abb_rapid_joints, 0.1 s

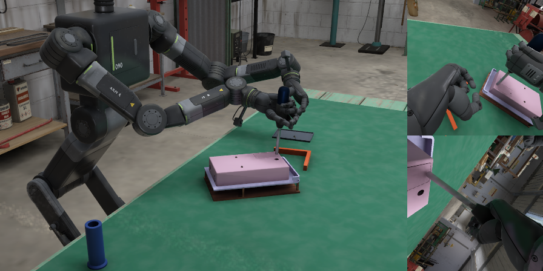R joints 45 -17 -51 65 -46 -67 -22, 620 68 210, 70 -70 -15, 68 72 -14, 0, tips 16 43 122, 23 52 125, 7 51 123, -10 37 75, -23 36 73. L joints 36 35 -9 75 82 -77 15, 544 258 172, -20 -77 -61, -98 13 16, 2, tips 17 -34 106, 18 -60 108, 7 -43 74, -10 -40 66, -21 -39 59. Torso joints 311. Base. Camera 1081 -1256 719, -46 81 -37, 87 49 -1
T_ROB_R: MoveAbsJ [44.7,-16.7,-51.2,65.1,-46.1,-67.2,-22.1], vmax, fine, tool0;
T_ROB_R: g_MoveTo 0.0;
T_ROB_R: Set_thumb [15.8,43.5,122.1];
T_ROB_R: Set_index [23.0,52.1,125.0];
T_ROB_R: Set_middle [6.6,51.0,123.5];
T_ROB_R: Set_ring [-10.1,37.2,75.1];
T_ROB_R: Set_little [-23.0,36.1,72.7];
T_ROB_L: MoveAbsJ [36.2,35.5,-9.2,75.4,82.0,-77.1,15.4], vmax, fine, tool0;
T_ROB_L: g_MoveTo 2.3;
T_ROB_L: Set_thumb [17.5,-34.1,106.3];
T_ROB_L: Set_index [18.3,-59.7,107.7];
T_ROB_L: Set_middle [6.7,-43.1,74.0];
T_ROB_L: Set_ring [-9.7,-39.8,66.4];
T_ROB_L: Set_little [-21.3,-39.0,59.2];
Set_torso [311.2];
Set_base [0.0,0.0,0.0];

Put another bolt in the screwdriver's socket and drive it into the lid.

T_ROB_R: MoveAbsJ [44.6,-16.6,-51.6,64.6,-46.7,-67.2,-21.6], vmax, fine, tool0;
T_ROB_R: Set_thumb [16.6,49.2,120.1];
T_ROB_R: Set_index [22.0,48.0,123.7];
T_ROB_R: Set_middle [6.2,49.4,122.4];
T_ROB_R: Set_ring [-10.2,40.4,64.9];
T_ROB_R: Set_little [-21.1,38.8,59.1];
T_ROB_L: MoveAbsJ [36.2,35.5,-9.2,75.4,82.0,-77.2,15.4], vmax, fine, tool0;
T_ROB_L: g_MoveTo 2.8;
T_ROB_L: Set_thumb [17.5,-33.4,106.3];
T_ROB_L: Set_index [18.3,-60.0,107.7];
T_ROB_L: Set_middle [6.6,-43.1,73.5];
T_ROB_L: Set_ring [-9.8,-39.8,66.4];
T_ROB_L: Set_little [-21.2,-39.0,59.3];
Set_base [-0.1,0.1,0.0];
